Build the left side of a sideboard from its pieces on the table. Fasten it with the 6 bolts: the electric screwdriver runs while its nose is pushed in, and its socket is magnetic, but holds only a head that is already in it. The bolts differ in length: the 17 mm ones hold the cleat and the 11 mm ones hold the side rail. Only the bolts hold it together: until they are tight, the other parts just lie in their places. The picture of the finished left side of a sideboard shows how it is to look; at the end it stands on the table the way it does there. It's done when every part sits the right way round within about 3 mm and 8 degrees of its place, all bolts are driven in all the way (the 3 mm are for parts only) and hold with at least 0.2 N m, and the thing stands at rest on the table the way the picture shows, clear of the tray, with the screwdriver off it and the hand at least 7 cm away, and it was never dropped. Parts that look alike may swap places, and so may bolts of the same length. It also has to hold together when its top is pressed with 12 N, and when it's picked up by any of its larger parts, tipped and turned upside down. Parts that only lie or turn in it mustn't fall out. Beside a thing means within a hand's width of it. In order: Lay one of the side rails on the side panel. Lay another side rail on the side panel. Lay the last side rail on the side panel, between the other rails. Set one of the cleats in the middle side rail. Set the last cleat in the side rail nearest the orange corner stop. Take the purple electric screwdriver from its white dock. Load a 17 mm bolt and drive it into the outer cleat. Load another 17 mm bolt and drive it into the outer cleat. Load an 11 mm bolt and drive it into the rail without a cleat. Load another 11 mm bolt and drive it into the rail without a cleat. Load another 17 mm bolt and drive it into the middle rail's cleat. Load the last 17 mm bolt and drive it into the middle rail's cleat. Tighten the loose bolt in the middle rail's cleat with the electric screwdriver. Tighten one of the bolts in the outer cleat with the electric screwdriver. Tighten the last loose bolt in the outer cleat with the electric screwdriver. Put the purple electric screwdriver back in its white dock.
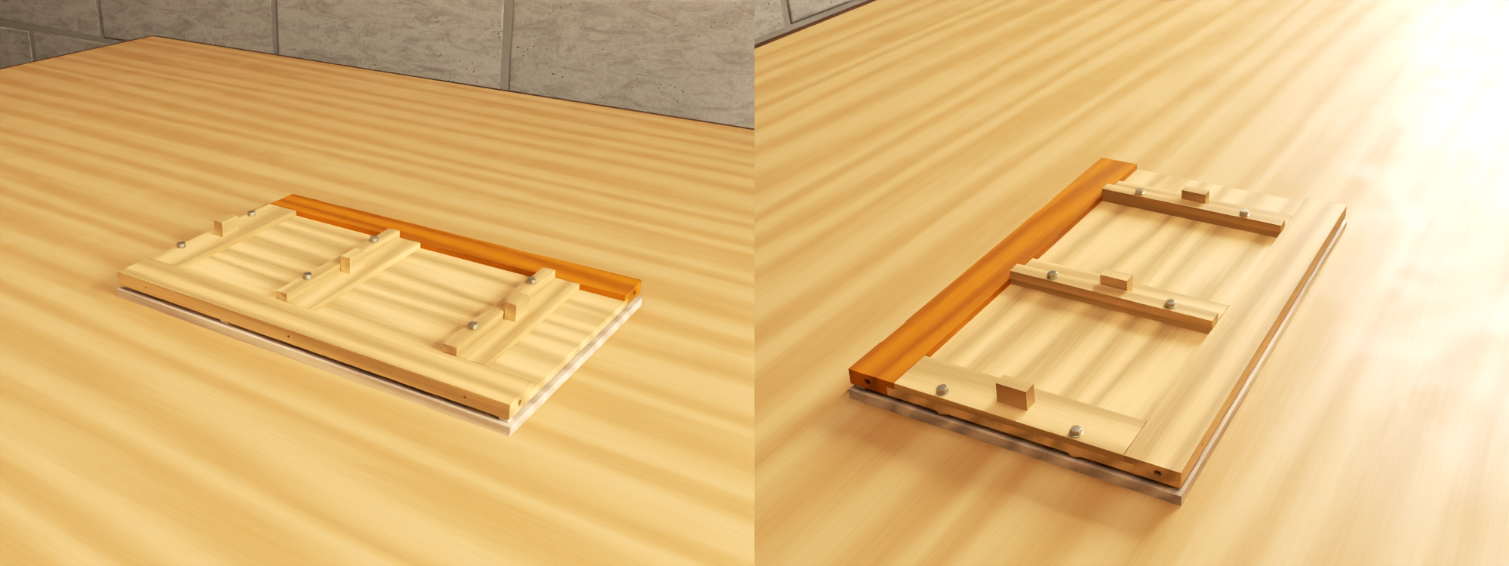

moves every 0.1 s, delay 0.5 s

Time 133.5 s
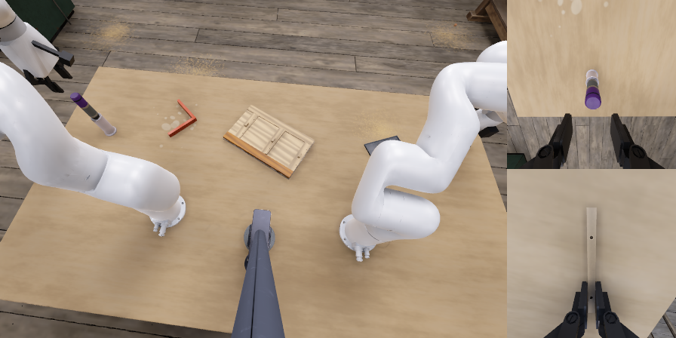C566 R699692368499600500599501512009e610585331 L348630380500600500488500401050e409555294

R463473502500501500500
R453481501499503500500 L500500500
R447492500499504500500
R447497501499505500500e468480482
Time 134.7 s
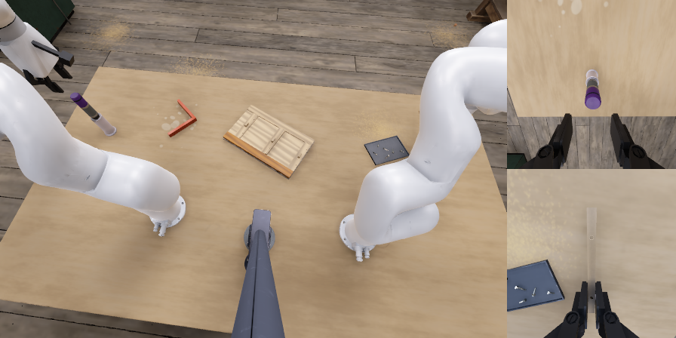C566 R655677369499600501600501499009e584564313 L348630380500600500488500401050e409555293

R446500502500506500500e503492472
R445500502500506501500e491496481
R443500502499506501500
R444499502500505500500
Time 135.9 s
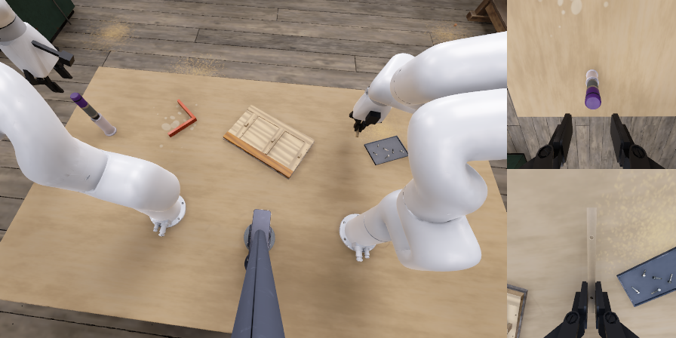C566 R587675371500600500596500473009e561558286 L348630380500600500488500401050e409555294

R447499502500505500500
R447499503500505501500
R448498503500506500500
R447497502500506500500
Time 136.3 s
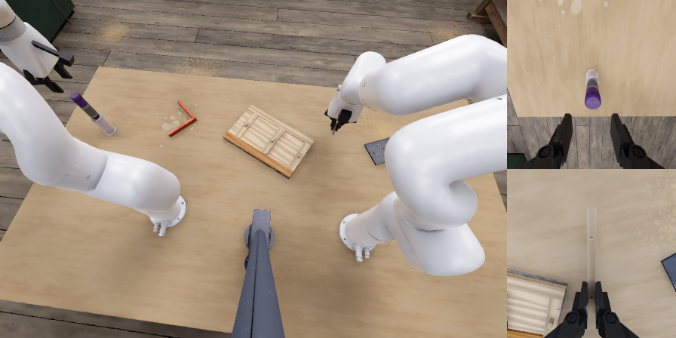C566 R565675371500600499593500464009e553561280 L348630380500600500488500401050e409555294

R446497502500506500500
R448498502500506501500
R448499501500506501500
R447498502500506501500
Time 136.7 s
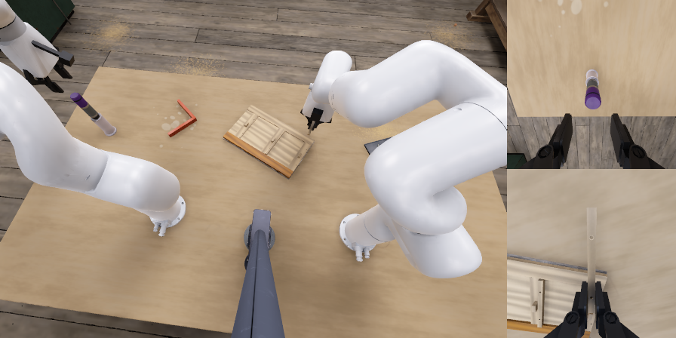C566 R546674372500600499591500458009e547564278 L348630380500600500488500401050e409555294

R446499501500505500500e480516500
R448499501500505500500
R448500501500504500500
R456500503
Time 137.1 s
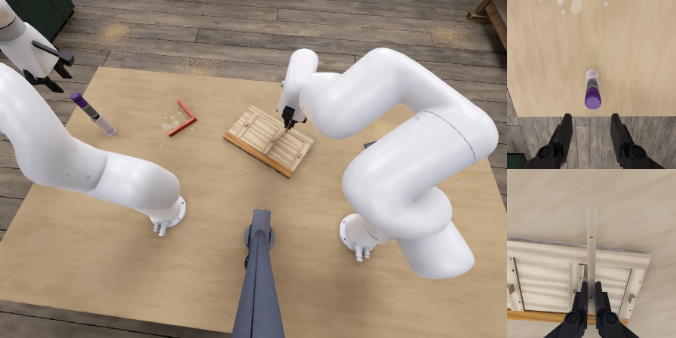C566 R524674373500600499587500450009e540568277 L348629380500600500488500401050e409555293

R465502502500501501500
R473502501e490511503
R484504501
R491504501
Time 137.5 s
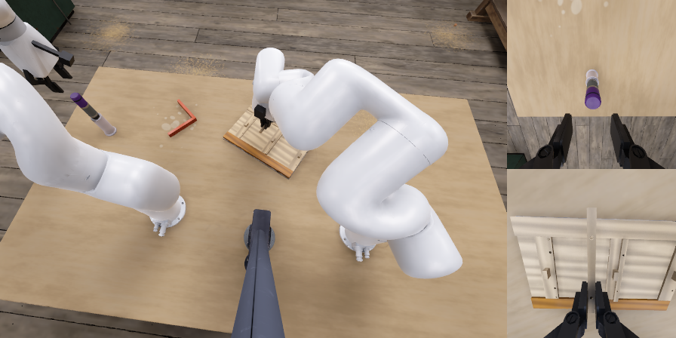C566 R500673373501600499583499444009e532575278 L348630380500600500488500401050e409555293

R496504501
hold
hold
hold
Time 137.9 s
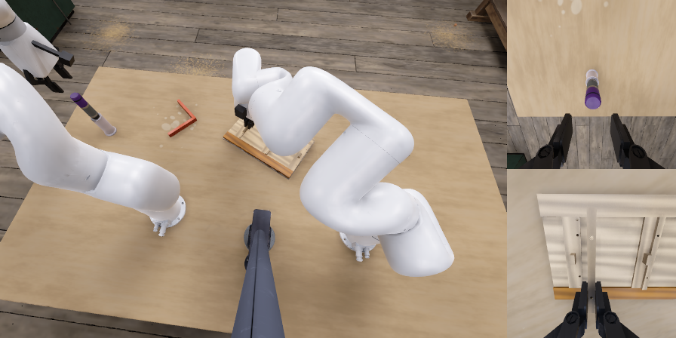C566 R491674373500600499582500443009e528580279 L348630380500600500488500401050e409555293

hold
hold
hold
hold
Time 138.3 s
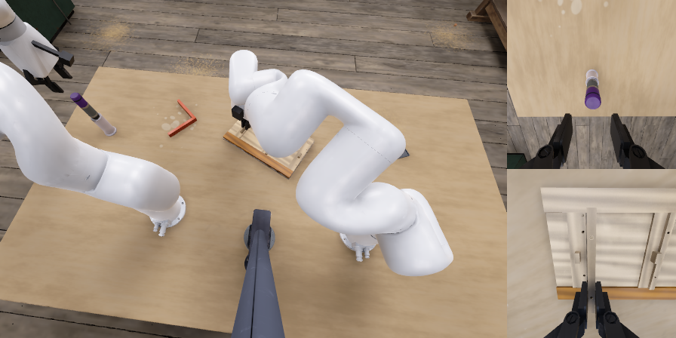C566 R490675374499600499582500443009e527580280 L348630380500600500488500401050e409555294

hold
R499502500
R497509502
R494516505
R494519505
R495517504500501501500
R498513502
R499509501
R498505501
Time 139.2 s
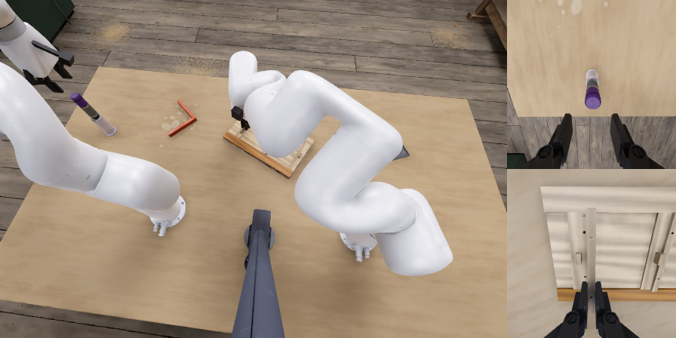C566 R489679375500600499582500443009e526582281 L348630380500600500488500401050e409555294

R499505501
R499503501
R499503500
R499502500
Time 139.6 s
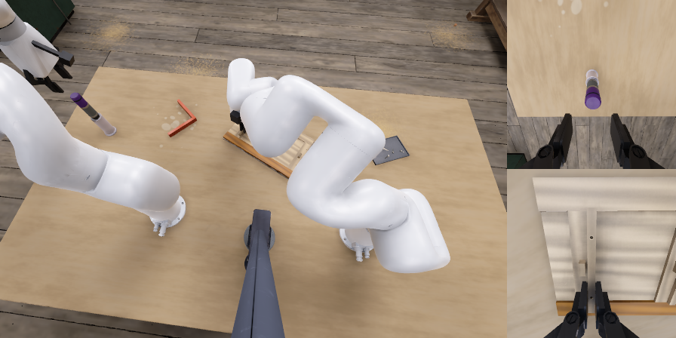C566 R487685376499600499582500443009e524585283 L348630380500600500488500401050e409555293

R500503500
R500502500
R500503500
R500503499
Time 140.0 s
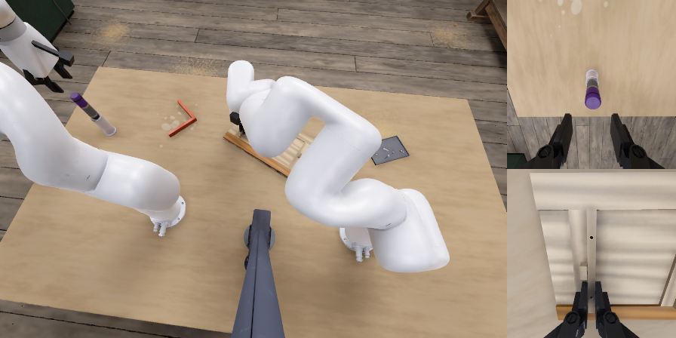C566 R487686376499600499582500442009e524586284 L348630380500600500488500401050e409555294

R500504499
hold
hold
hold
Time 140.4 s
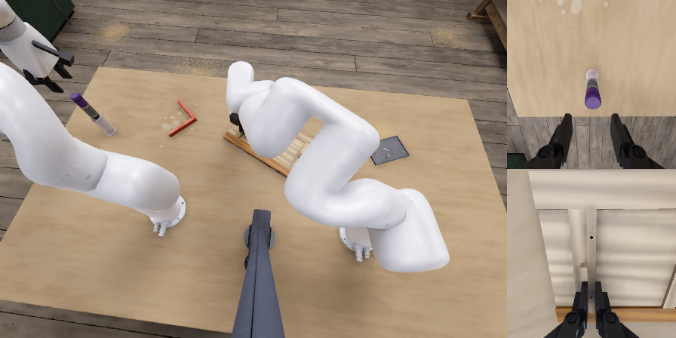C566 R487687376499600499582500442009e523586284 L348630380500600500488500401050e409555294

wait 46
R500502500
R500500500500500500514
R500500500500500500510
hold
hold
R500499500
R500492500
R501483500e503495496
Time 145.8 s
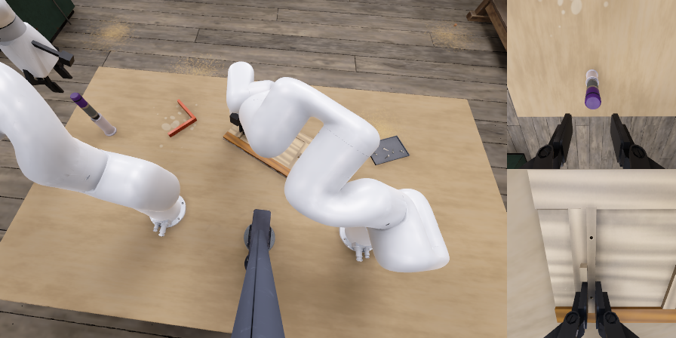C566 R487687376499600499582500443012e523586284 L348630380500600500488500401050e409555294

R510473498500499500500
R523468495499498500492
R538472494500497500500
R546485491500494499500e522476487
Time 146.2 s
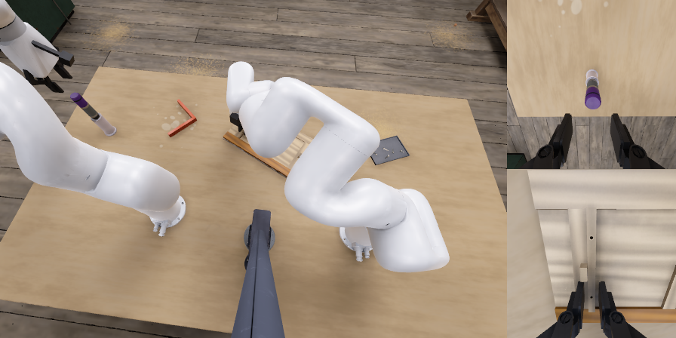C566 R487686376499600499582500443019e524586284 L348630380500600500488500401050e409555294

R551496488499492499500
R552498490500491500500
R555501490500490500500e524481492
R551502489500489499500
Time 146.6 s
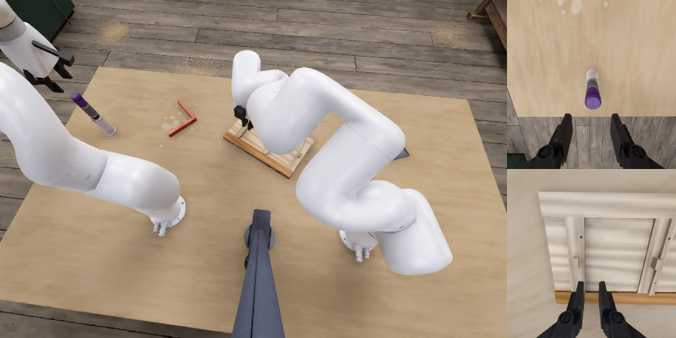C566 R495674375498600499583501445013e530577280 L348630380500600500488500401050e409555294

R553502489500489499500
R551501490500490499500
R552502488500490499500
R550503488500490500500
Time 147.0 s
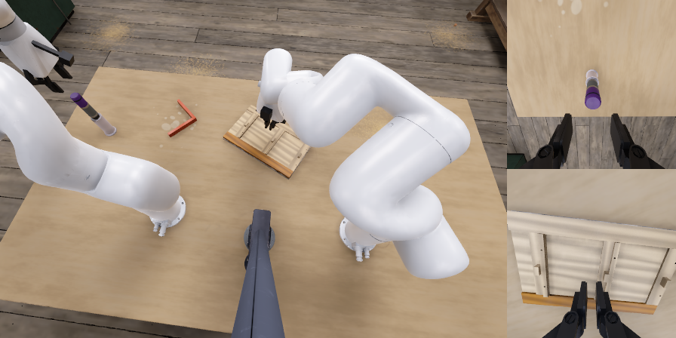C566 R516673370498600499590501456011e540568276 L348630380500600500488500401050e409555294

R551503489500490500500
R551502490500490499500
R551500491500490499500
R552500491499490499500
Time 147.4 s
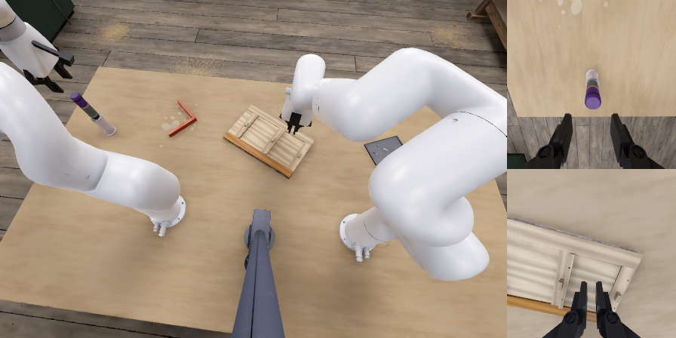C566 R541674365499600500596500472011e551562273 L348630380500600500488500401050e409555294

R552501491499490500500
R553501490500491500500
R552501490500491500500
R552502490500490499500e508496505
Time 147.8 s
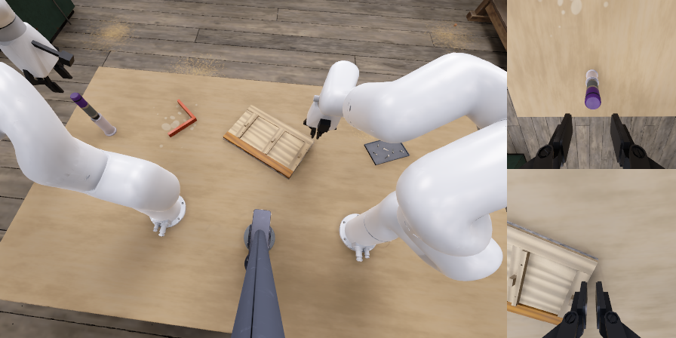C566 R562674361499600500599501486011e555560269 L348630380500600500488500401050e409555294

R552503489500490499500
R553502488500490499500
R553500488500490500500
R554499488500490500500e515495511
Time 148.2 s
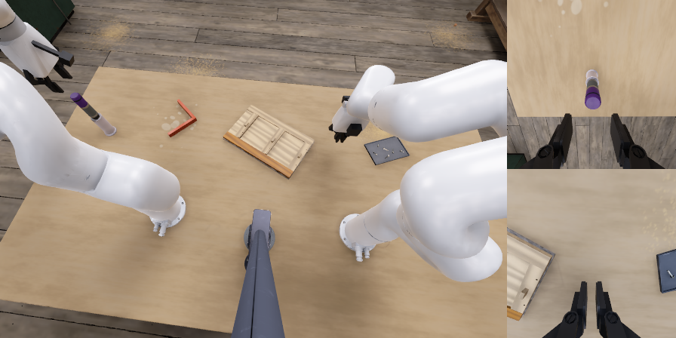C566 R581674357499600499600501498011e557559269 L348630380500600500488500401050e409555294

R551500489500490499500
R551500490500491499500
R545502492500493499500
R540504492500496499500
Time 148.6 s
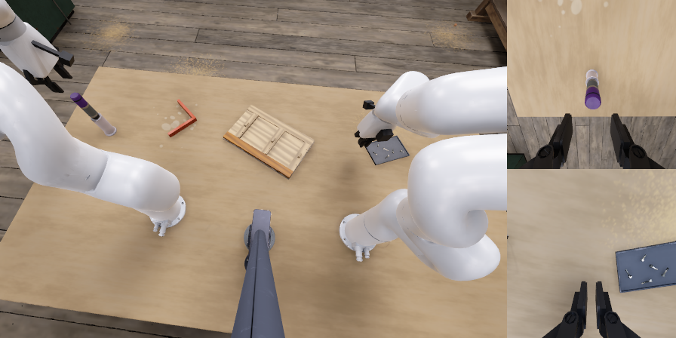C566 R603675352499600499599501513011e561558274 L348630380500600500488500401050e409555294

R529508494500498500500
R519509497
R508509498
R503508500
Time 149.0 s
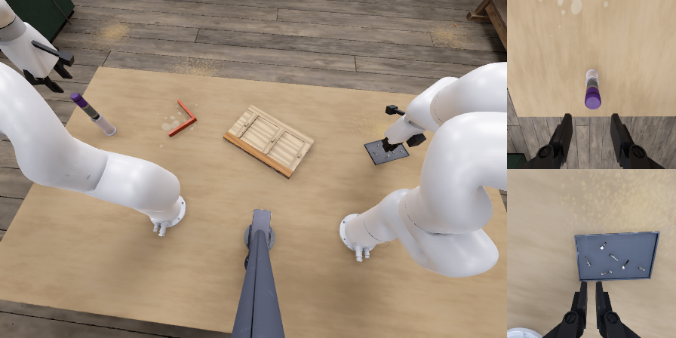C566 R623675348499600500597501526011e569555279 L348630380500600500488500401050e409555294

R500505501
hold
hold
hold
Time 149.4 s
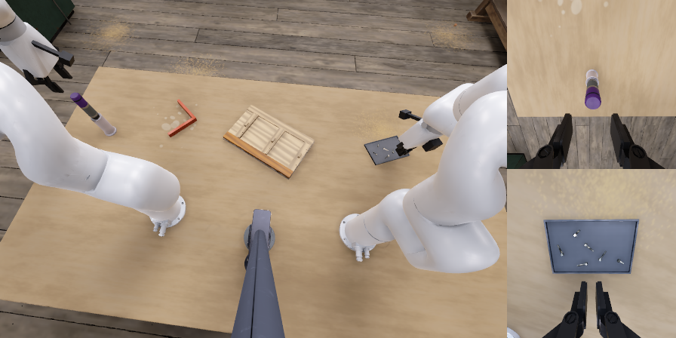C566 R632679346499600500596501527011e577555283 L348630380500600500488500401050e409555294

hold
hold
hold
hold
hold
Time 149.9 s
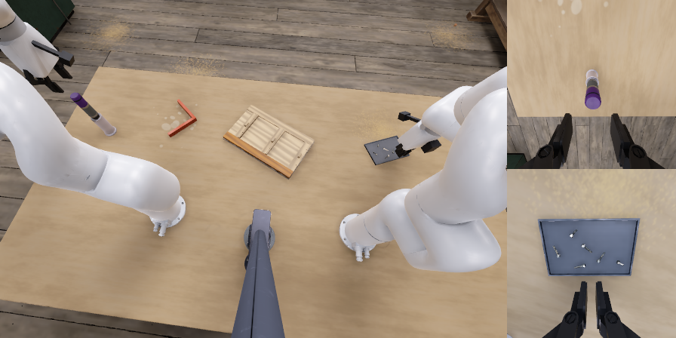C566 R632680346499600500596501527011e579554284 L348630380500600500488500401050e409555294

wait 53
L500502500
L501510499
L501519499
L500526499
L499529500
L499532498
L500531498
L500529499
L500525500
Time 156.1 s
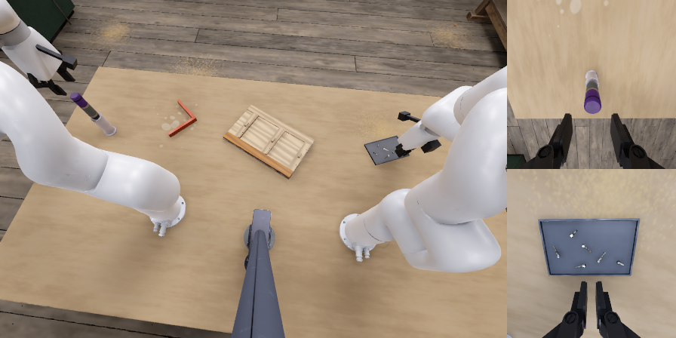C566 R632680346499600500596501527011e579554284 L348636380500600500488500401050e409555295

L500519499
L500513499
L501510500
L500506501
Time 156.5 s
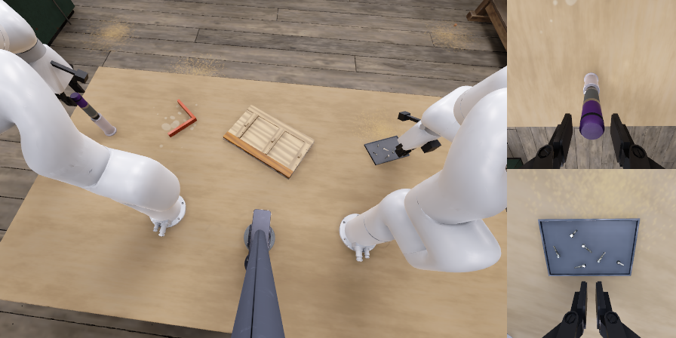C566 R632680346499600500596501527011e579554284 L348647380500600499488499401050e410555300

hold
L500501500
hold
hold
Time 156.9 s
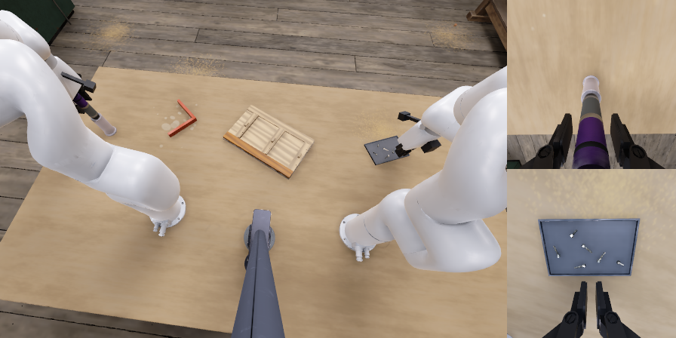C566 R632680346499600500596501527011e579554284 L348655379500600500488500401050e411555303

hold
hold
L500499500500500500460
L500499500500500500460
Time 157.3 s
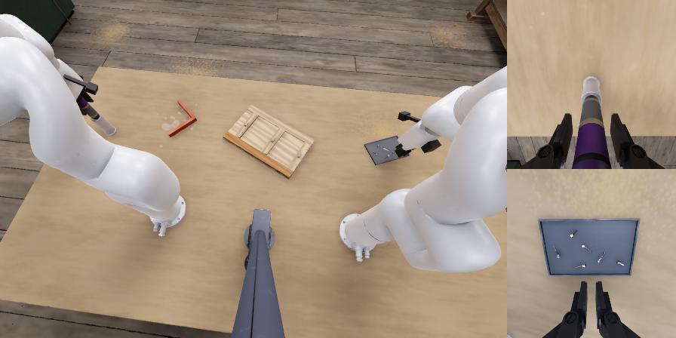C566 R632680346499600500596501527011e579554284 L348656379500600500488500401050e411555304

L500499500500500500460
L500500500500500500460
L500500500500500500466
hold
hold
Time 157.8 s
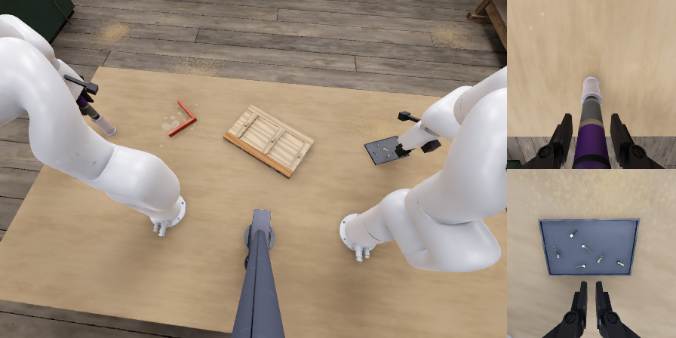C566 R632680346499600500596501527011e579554284 L348656379500600500488500401038e411555303

hold
L500498500
L500491500
L501482500
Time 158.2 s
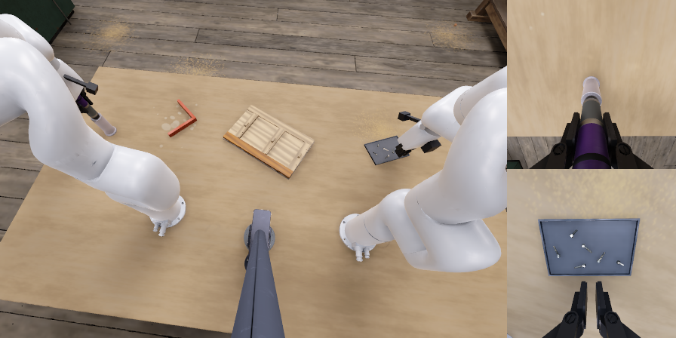C566 R632680346499600500596501527011e579554284 L348656379500600500488500401029e411555303

L500473501
L500469501
L500467501
L501467501
